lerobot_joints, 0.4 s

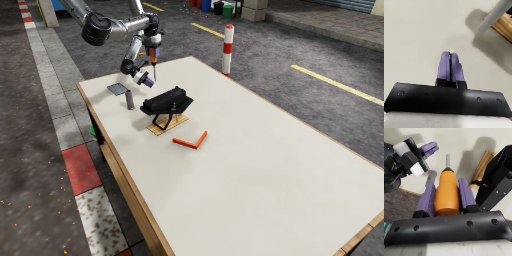R joints 53 11 -91 100 53 -88 -5, 362 47 304, 0 0 -100, 100 9 0, 37. L joints 9 15 -82 76 -45 -77 113, 312 67 99, 79 21 -57, 26 -97 0, 2. Torso joints 636. Base. Camera 1166 -1004 788, -37 70 -61, 88 47 0
{"right_j1.pos": 52.7, "right_j2.pos": 11.4, "right_j3.pos": -91.4, "right_j4.pos": 100.1, "right_j5.pos": 52.6, "right_j6.pos": -87.8, "right_j7.pos": -5.2, "right_grip.pos": 39, "left_j1.pos": 9.3, "left_j2.pos": 14.7, "left_j3.pos": -82.1, "left_j4.pos": 76.4, "left_j5.pos": -44.9, "left_j6.pos": -76.7, "left_j7.pos": 112.9, "left_grip.pos": 2, "t1.pos": 635.6, "forward.pos": 0.0, "left.pos": 0.0, "turn_left.pos": 0.0}

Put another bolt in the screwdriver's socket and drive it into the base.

{"right_j1.pos": 52.2, "right_j2.pos": 11.4, "right_j3.pos": -90.7, "right_j4.pos": 100.3, "right_j5.pos": 52.2, "right_j6.pos": -88.4, "right_j7.pos": -2.3, "right_grip.pos": 0, "left_j1.pos": 10.8, "left_j2.pos": 14.0, "left_j3.pos": -82.3, "left_j4.pos": 75.9, "left_j5.pos": -41.6, "left_j6.pos": -75.9, "left_j7.pos": 111.8, "left_grip.pos": 0, "t1.pos": 635.7, "forward.pos": 0.0, "left.pos": 0.0, "turn_left.pos": 0.0}
